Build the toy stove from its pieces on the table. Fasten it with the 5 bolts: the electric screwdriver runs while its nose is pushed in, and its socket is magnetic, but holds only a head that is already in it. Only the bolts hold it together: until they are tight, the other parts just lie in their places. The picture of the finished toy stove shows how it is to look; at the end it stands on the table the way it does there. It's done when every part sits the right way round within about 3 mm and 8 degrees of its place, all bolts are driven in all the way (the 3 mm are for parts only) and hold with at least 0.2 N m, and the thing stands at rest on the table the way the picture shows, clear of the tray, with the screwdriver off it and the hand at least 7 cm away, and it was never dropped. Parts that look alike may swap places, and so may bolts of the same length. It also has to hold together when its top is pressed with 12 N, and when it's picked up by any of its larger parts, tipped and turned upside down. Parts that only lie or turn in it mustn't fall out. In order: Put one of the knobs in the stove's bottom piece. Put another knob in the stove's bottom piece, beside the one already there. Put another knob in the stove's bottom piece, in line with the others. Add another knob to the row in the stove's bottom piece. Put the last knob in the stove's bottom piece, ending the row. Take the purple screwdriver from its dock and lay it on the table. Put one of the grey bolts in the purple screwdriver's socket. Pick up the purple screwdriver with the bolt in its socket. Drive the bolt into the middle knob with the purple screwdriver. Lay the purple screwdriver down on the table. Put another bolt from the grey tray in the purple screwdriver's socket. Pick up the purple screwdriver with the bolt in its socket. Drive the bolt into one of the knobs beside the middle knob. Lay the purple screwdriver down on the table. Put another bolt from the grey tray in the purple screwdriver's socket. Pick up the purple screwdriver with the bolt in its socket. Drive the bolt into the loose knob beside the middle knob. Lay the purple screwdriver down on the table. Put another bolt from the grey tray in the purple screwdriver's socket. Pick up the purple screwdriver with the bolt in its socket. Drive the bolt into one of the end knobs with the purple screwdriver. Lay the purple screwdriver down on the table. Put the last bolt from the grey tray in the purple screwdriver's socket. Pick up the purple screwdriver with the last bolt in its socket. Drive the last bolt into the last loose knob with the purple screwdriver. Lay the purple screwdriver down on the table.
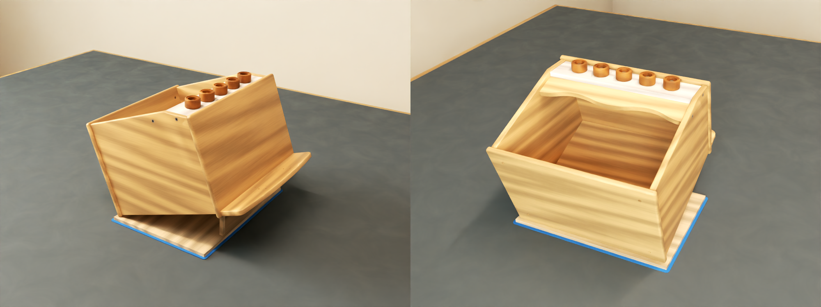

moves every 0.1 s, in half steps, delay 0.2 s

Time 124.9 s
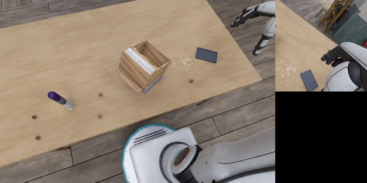C569 R616613359498600496468503595136t521485675i530648677m506649678r482650673l460647646e563532255

R498498499
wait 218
Ri499500500m500491500r500498500
Ri496500500m500463493r500472500l501489505
Ri493500499m501429466r501427480l505450508
Ri493500499m503429436r503415438l510415480
Rm503458445r503446427l509426439
Rr502483453l506467435
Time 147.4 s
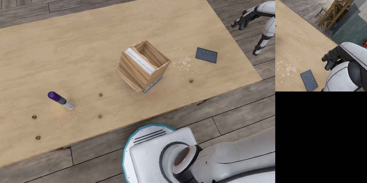C569 R616613359498600496468503595120t521485675i526648677m505604667r482611670l462627654e563532255

Rm500497490r501499486l501496465
Rm500499493r501500497
Rr500500497l500500497
Rr500500497l500501496
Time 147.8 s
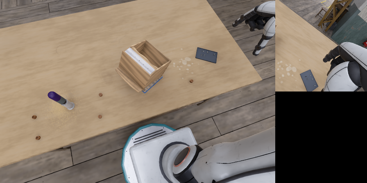C569 R616613359499600497468503595099t521484675i521648676m508562611r486556600l470555589e563532255

Rr500500497l500500498
Rl500500499
Rr500501498
hold
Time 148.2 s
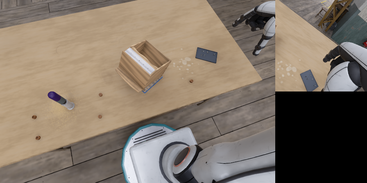C569 R616613359498600496468503595099t521484675i521648676m508561606r486556595l470555585e563532255

hold
R497500498499500497500t500504501i500489502
R489504498496498488500t500510501i500483502
R481514497490496475500t500512501i500483501
R471530498484494462500t500513500i500487500
R466544498484492450500t500512500i500488500
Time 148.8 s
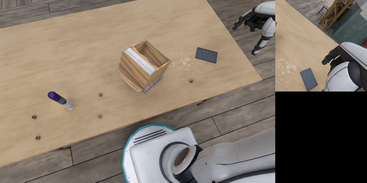C569 R615614359505600494467507594084t522492677i521634678m508561606r486557594l470555585e562532255

R464552496489486443500t500513500i500487500
R464556494492480441500t500513500i500487496
R465560492497474444500t500512500i500488489
R468560491503470450500t500510499i501488481
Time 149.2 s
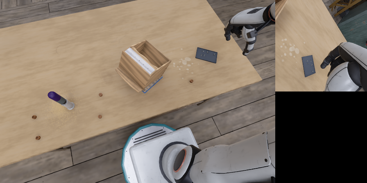C569 R610623358536592486467526591063t522506677i521619678m508561606r486557594l470555585e553529252

R472552492506470464500t500509494i502489484
R478540491506474475500t500510487i502490491
R483538489507478481500t501509484i502490497
R483540489508476484500t500505489i501494499
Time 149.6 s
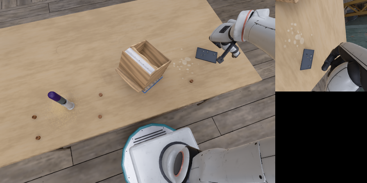C569 R604636357569572499461539583037t522523673i523600658m508561606r486557594l470555585e547528247

R477554488507466488500t501507491i500496500
R474568486510458492500t502511495
R481562486510464499500i500499500
R486546489506474506500t499497501i500498499m500501500r500500499
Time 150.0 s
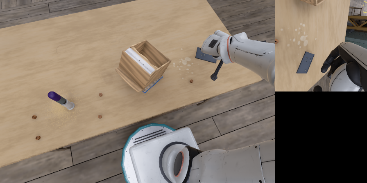C569 R600646355575563519447539576023t523533657i524592657m509561606r486557594l470555585e546527246

R488536493503480511500t500501498i501493498m500501497r500500497l501501498
R491536492501482510500t501506496i502489496m500499495r500500496l501501496
R493534493501482510500t501511495i502490496m500500495r500500496
R491542492499476516500t500502501i499505502m500500503r500500502l500500502
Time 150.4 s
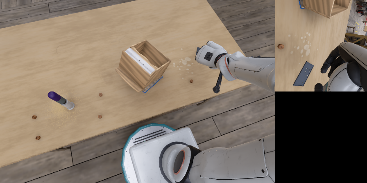C569 R597656353567565536432534565016t524538655i525588656m509562603r486557593l470556584e549528249

R488556490496466526500m500500503l500500503
R486566489492458531500m500500503
R485572490486454534500m500501502l500500501
R486572491480450532500
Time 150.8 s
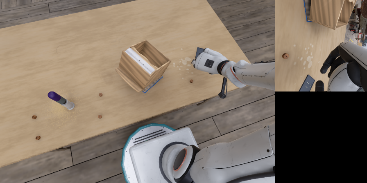C569 R594666352548574547416524548012t524542654i525590657m509561604r486557593l470556584e557531255

R487570494476446527500
R490562496474448519500
R490556501474450512500
R491552504477458507500
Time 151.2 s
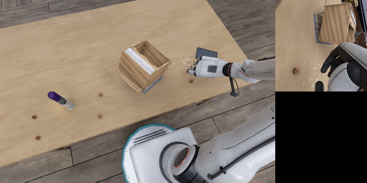C569 R591680351516586548402510514014t524542655i525591657m509562605r486557594l470556585e574543271

R492546502482470503500
R493534503488482500500
R496518502
hold
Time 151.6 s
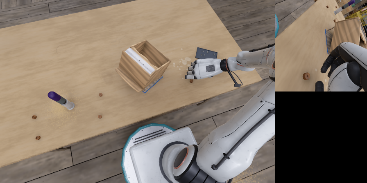C569 R589692350497594534402503482014t524542655i525591657m509562605r486557594l470556585e581557284

R498496499
hold
hold
hold
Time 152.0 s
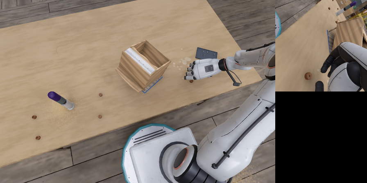C569 R588694351496595532402503479014t524542655i525591657m509562605r486557594l470556585e582560287

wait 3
R499500497502500501500
R500502496511500502500
R501506491521500504500
R503508488533500507500
R504512486540500508500
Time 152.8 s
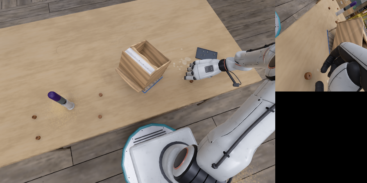C569 R588694351496594533402503479014t524542655i525591657m509562605r486557594l470556585e582559286

R505516484544500509500
R504516486542500508500
R503514488535500508500
R501512491527500505500
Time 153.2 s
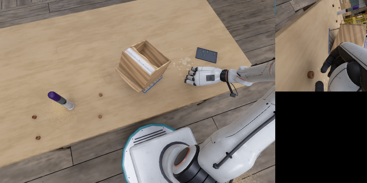C569 R589697349490580559402503480014t524542655i525591657m509562605r486557594l470556585e588560282

R500518496515500502500
R499522497
R498520499
R498514499500500500500t500505500i500496500
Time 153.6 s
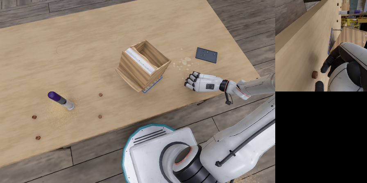C569 R590700347487566574402503480014t524542655i525591657m509562605r486557594l470556585e595566281

Rt501506500i501494500
Rt501505500
Ri501494499
Rt500502500i500494499
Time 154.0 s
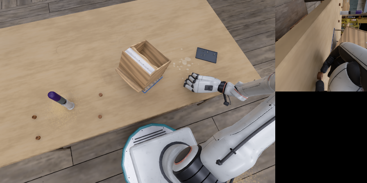C569 R590704347486566574402502480009t524545655i525589657m509562605r486557594l470556585e597569282

Rt500498500i500498499
Rt501500498i501497498m500500498r500500498l501500498
Rt501503497i501496497m500499495r500500496l501501496
Rt501504498r500500496
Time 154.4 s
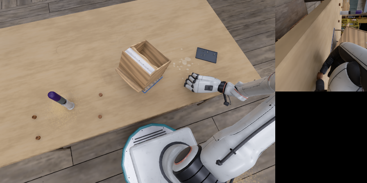C569 R590704347487566574402502480006t524547655i525586657m509562605r486557594l470556585e596569282

Rt500505499i500495499m500500495r500500496l501501496
Rm500500495r500500496l501501497
Rr500500496l500501497
R498498499497500498500t501503499i501497499m500500496r500501496l500500497
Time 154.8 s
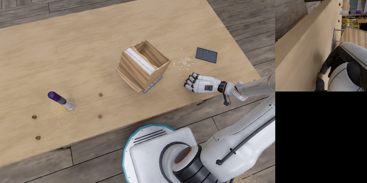C569 R590704347487566574402502480005t524547653i525585656m509561600r486557589l470557580e597569282

R499494502486500496500m500500496r500501496l500501497
R499488502473500495500t501502500m500501496r499501496l500501497
R498486503464500494500i500498499m500502498r499502498
R498488503458500492500
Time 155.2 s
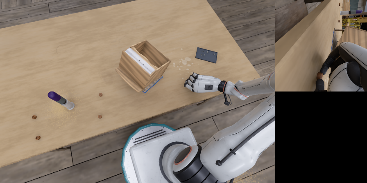C569 R590703347488570571402503480005t525547654i526584657m509561594r486558584l470558576e595567282

R495492504451500491500t500502499m500500501r500501501l501499501
R495492504448500489500m500500502r500500502l501499502
R498492503445498489500m500500503
R500496504443498493500m500500502
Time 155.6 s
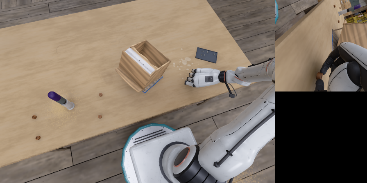C569 R589702347492588546402502479006t525546655i525585657m509563592r486559582l469558574e588563285

R500500504443500493500m500500502r500500501l500500501
R498504503443500490500
R496506502445500486500r500500501
R496510502449500484500
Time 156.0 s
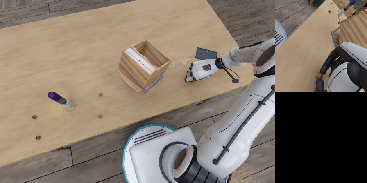C569 R590701348498600507402500478006t525546654i525585657m509563595r486559584l470558576e582569294

R496510502453498485500l501499501
R497512501458498488500
R497512501465500492500
R498512499473500495500i500499500
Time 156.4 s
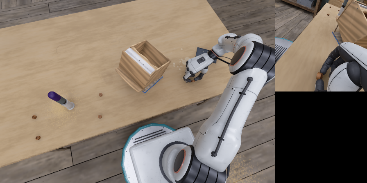C569 R589702349509595469403502477006t525546654i525585657m509563596r486559585l470557577e579585305

R499508497485500498500t500501500
R498502496t500499500i500501500
Rt500498500i500502500
Rt500497500i500503500
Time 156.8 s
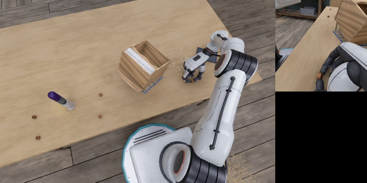C569 R589704349513586451403502477006t525546654i525585657m509563596r486559585l470557578e577600310

Rt500497500
Rt500495500i499505500
Rt500495500
Ri499504500
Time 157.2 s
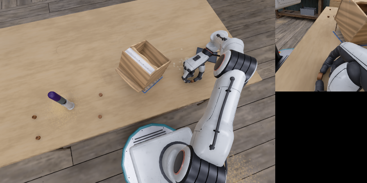C569 R589704349513586450403501477009t525544654i525587656m509563596r486559585l470557578e577600310

Rt499497501i499503501
hold
hold
Rt500500501
hold
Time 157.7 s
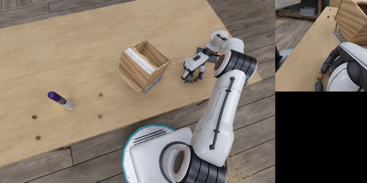C569 R589704349513586450403501477017t525539654i524591656m509563596r486559585l470557578e577600310

Ri500501501
hold
Ri500500501
Rt500501500
Rt499501500
R499500497503500499500
R500498496513500501500
R502496494526500504500i499500501
R502496494535500508500
R502494494540500511500
